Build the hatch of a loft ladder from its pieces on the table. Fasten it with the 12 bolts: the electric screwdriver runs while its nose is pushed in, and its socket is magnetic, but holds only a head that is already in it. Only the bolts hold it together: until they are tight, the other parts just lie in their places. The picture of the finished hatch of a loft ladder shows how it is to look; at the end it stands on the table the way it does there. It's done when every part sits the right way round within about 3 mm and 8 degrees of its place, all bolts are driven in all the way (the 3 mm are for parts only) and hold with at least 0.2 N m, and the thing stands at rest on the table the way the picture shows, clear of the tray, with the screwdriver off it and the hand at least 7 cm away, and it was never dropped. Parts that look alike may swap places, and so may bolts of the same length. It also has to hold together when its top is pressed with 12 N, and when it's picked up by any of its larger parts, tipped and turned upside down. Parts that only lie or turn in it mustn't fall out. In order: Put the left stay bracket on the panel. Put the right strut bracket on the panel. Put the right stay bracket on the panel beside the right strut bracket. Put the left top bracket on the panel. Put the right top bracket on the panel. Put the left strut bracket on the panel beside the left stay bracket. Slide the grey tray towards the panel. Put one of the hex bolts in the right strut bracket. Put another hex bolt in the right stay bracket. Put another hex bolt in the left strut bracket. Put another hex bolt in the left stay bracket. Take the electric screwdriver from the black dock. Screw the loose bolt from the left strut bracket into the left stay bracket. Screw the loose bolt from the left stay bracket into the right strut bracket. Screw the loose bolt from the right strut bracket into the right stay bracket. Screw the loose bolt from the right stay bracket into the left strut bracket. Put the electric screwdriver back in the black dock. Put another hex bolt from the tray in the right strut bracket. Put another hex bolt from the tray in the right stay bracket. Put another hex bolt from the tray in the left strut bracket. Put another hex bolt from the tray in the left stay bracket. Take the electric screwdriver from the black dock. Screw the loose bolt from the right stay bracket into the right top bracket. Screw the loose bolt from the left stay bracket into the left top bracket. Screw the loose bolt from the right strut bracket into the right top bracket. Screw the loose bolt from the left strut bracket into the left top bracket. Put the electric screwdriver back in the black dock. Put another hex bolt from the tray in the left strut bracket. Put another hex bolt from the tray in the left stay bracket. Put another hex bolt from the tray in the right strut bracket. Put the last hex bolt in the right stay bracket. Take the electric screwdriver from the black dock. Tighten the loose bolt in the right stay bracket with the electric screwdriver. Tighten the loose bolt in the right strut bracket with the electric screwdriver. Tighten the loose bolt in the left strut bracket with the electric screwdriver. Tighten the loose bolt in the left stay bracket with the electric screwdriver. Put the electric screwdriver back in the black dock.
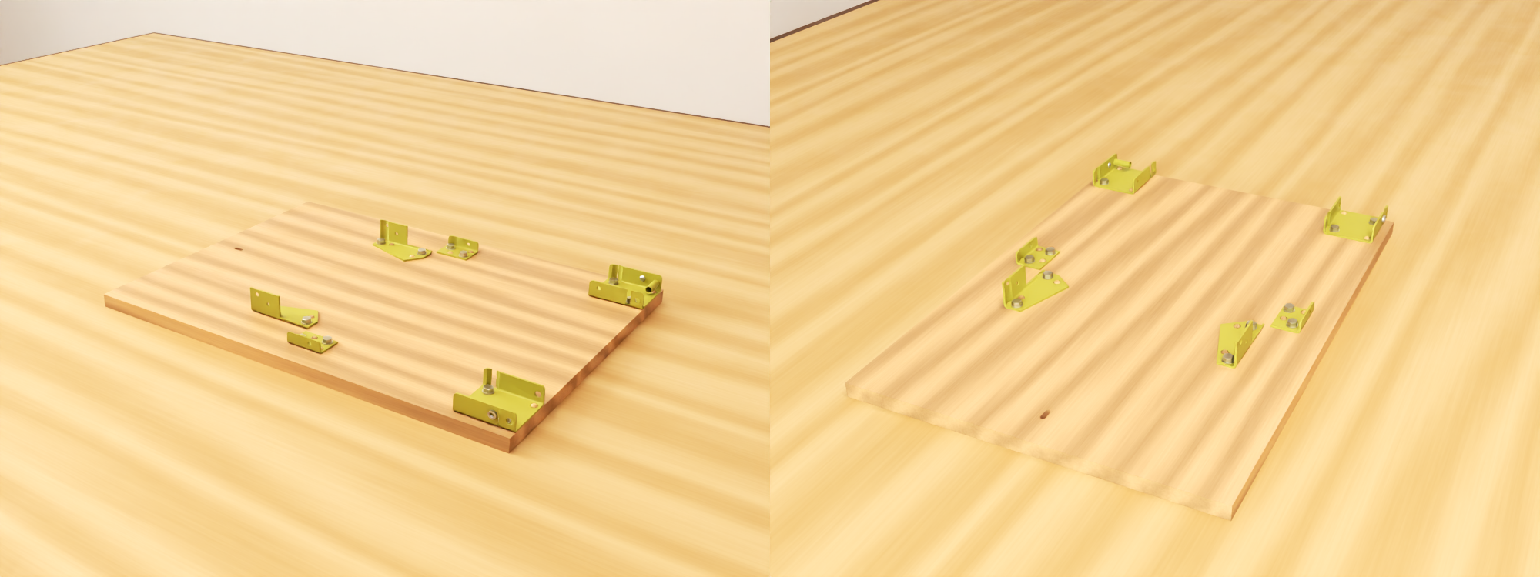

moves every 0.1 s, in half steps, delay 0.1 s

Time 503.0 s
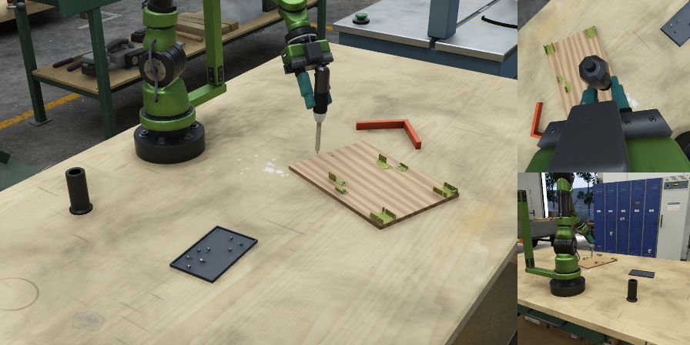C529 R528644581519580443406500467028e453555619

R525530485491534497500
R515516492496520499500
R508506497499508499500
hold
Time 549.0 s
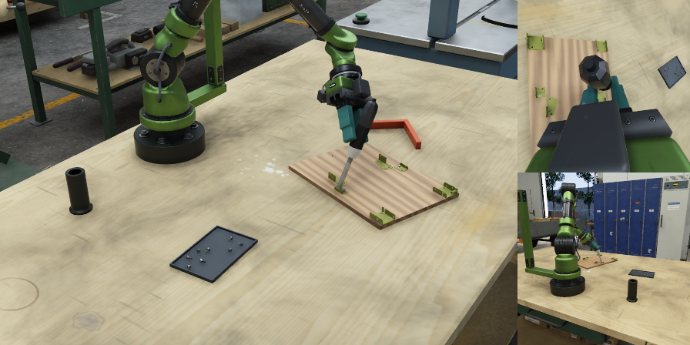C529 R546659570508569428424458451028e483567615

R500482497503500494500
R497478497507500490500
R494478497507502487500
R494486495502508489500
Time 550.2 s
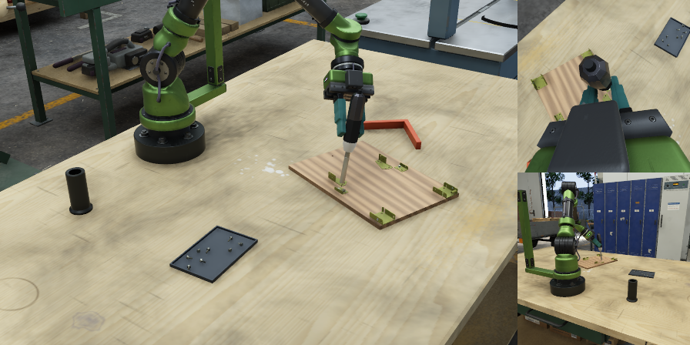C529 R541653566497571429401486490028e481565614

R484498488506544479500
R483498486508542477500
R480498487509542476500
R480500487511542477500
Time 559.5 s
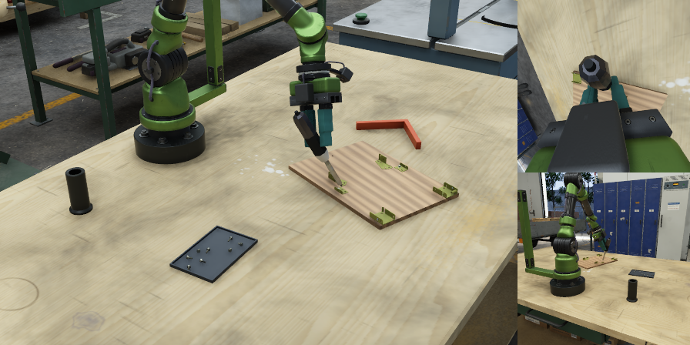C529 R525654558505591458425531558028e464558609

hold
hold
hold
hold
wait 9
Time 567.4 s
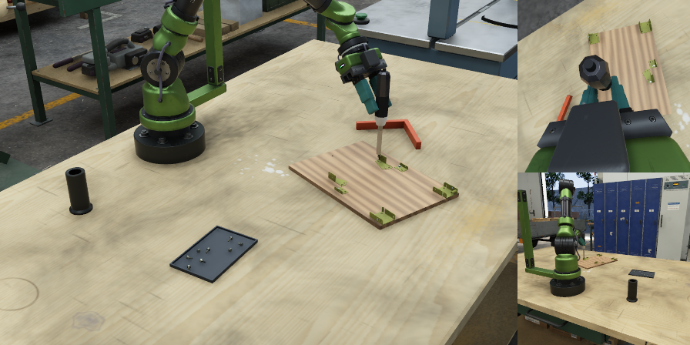C529 R562652595535575445416500446028e478564618

hold
hold
R499502501
R499506501
R500506500
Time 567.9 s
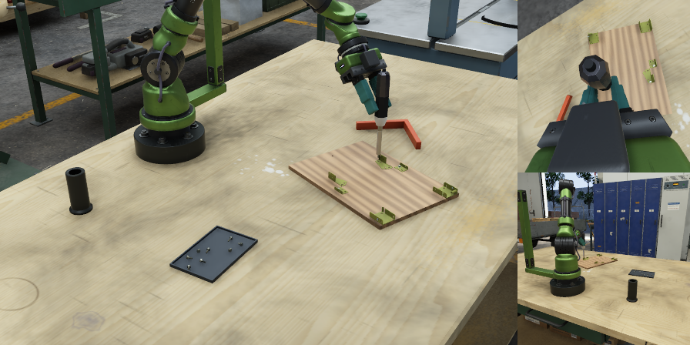C529 R562652595535575445416500446028e478564618

R501506501
R501506501
R501506501
R500504500
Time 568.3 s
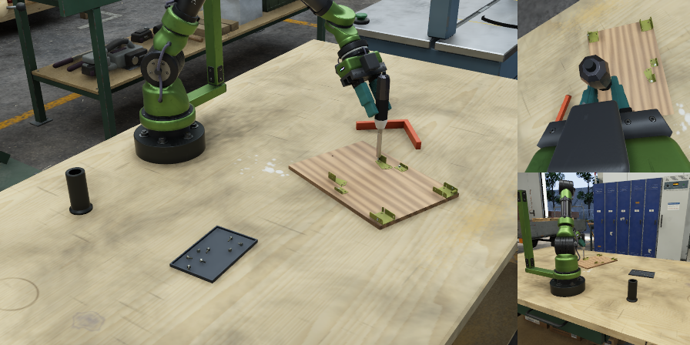C529 R562654595535575445416500446028e479564618

R500502500
R500502500
hold
R499502501
hold
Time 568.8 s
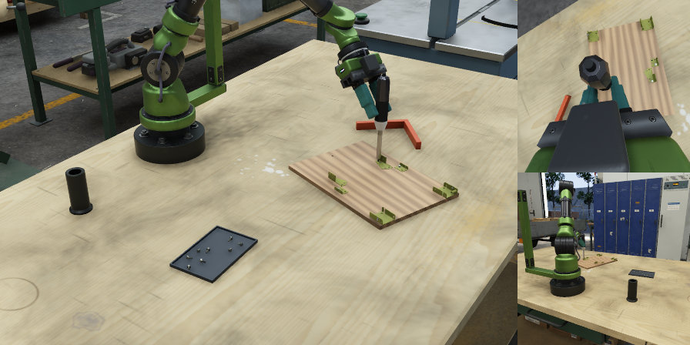C529 R562655595535575444416500446028e480564618

R500504500
hold
R500504500
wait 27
R500502500
R500498500
R501496501
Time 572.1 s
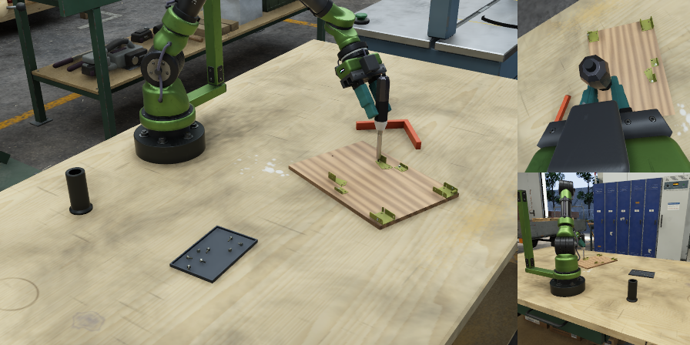C529 R562655595535575444416500446028e480564619

R500496503
hold
hold
hold
R500500500
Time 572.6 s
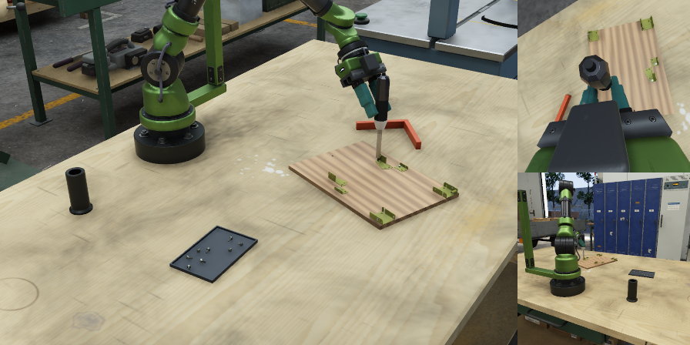C529 R562654596535575445416500446028e480564619

hold
R500502500
R500502500
R500504500
hold
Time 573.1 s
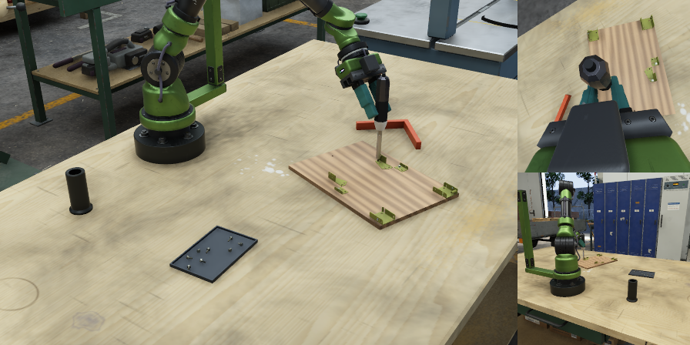C529 R562655595535575445416500446028e480564619

hold
hold
hold
hold
hold
hold
R500500500
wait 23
R500500500
hold
R500502500
R500504500
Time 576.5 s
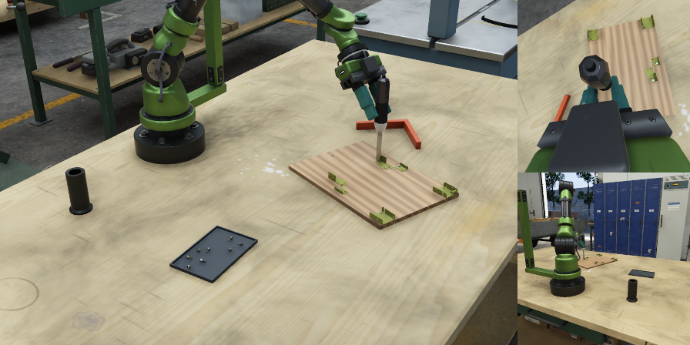C529 R562656595535575444416500446028e481565619

R500506500
R500508500
R499508499
R499508499
R501508499
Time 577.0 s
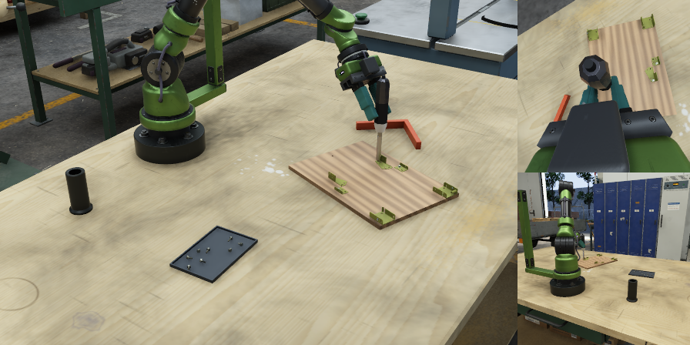C529 R562656595536575444416500446028e481565619

R500508500
R500508500
hold
R500508500
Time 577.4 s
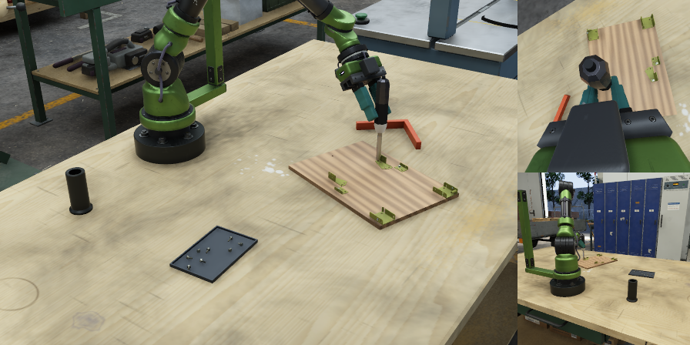C529 R562656596535575444416500446028e481565619

hold
R497508500
R499508499
hold
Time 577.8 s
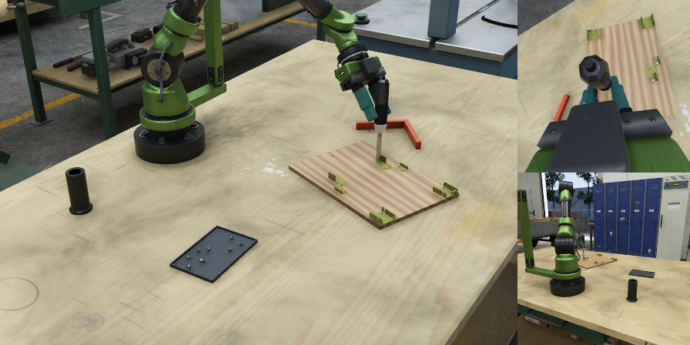C529 R562656596536575444416500446028e481565619

hold
hold
R501508499
R500508500
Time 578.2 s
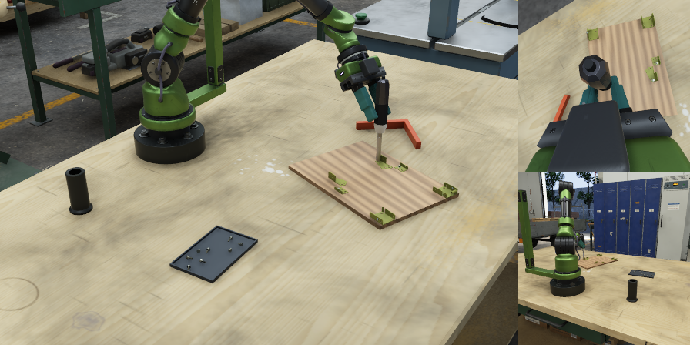C529 R562657595536575444416500446028e481565619

hold
R499508501
R499508501
R497508500
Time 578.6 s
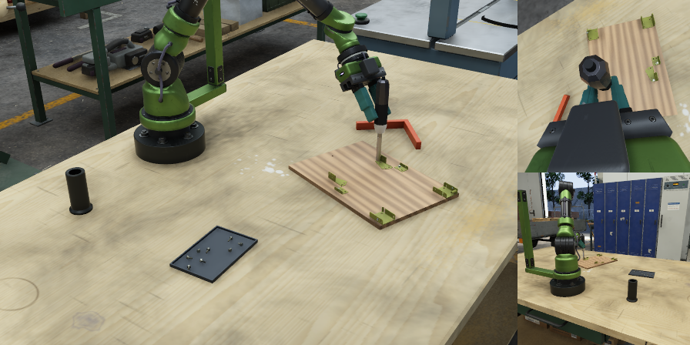C529 R562657596535575444416500446028e481565619

R497508500
R496508499
R499510499
hold
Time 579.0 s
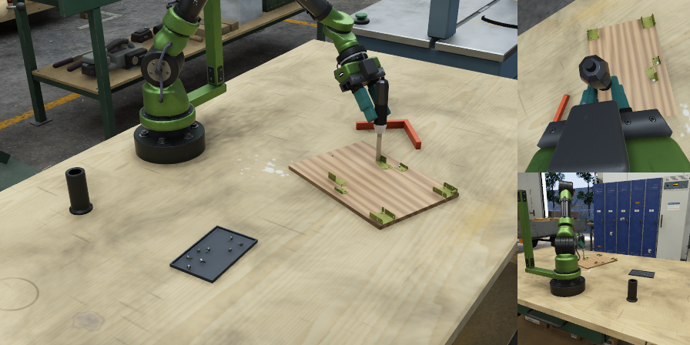C529 R562657596536575444416500446028e481565619

hold
R500508500
hold
hold
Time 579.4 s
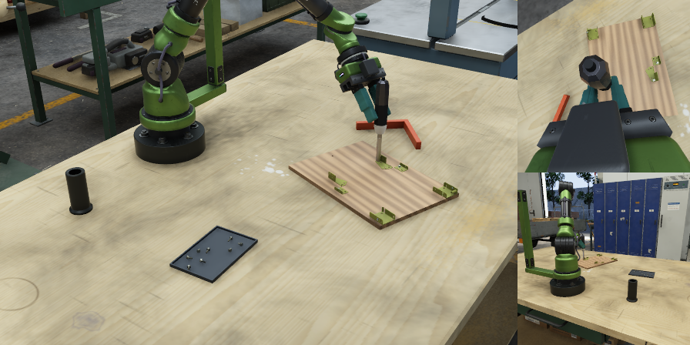C529 R562657596536575444416500446028e481565619

hold
R499510499
hold
hold
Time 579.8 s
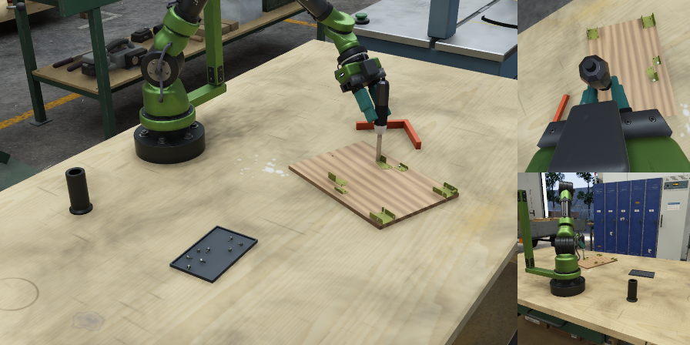C529 R562657596536575444416500446028e481565619

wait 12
R500506500
R500504500
R499502499
R499500499
R499500499
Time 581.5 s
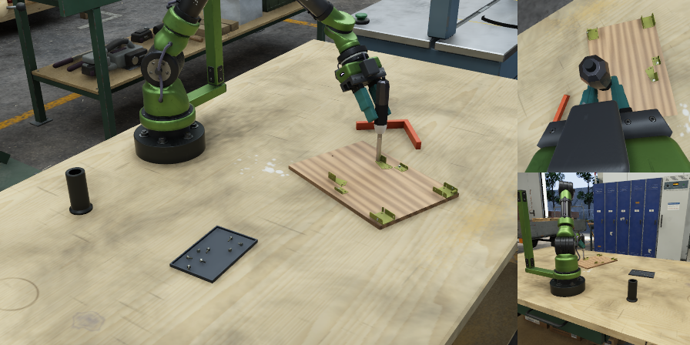C529 R562657596535575444416500446028e481565619

R500500500
hold
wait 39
R499500499
R494500495505498494500
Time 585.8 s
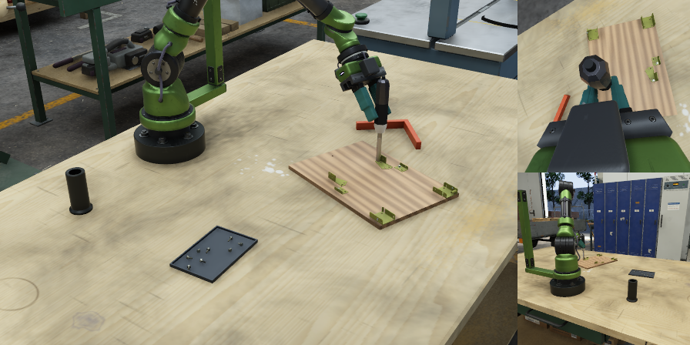C529 R562657595536575444416500446028e481565619

R490500490511500488500
R484502485515500481500
R480504484516500477500
R477506484516502474500
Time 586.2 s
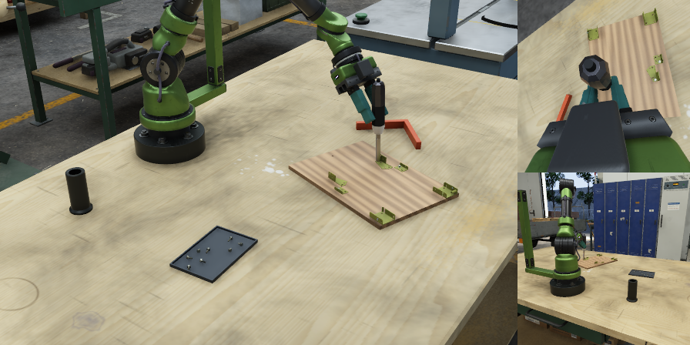C529 R560657593543576450417511446028e476562617

R478508485516502474500
R478508485516500477500
R481510488513502480500
R486506492511502488500
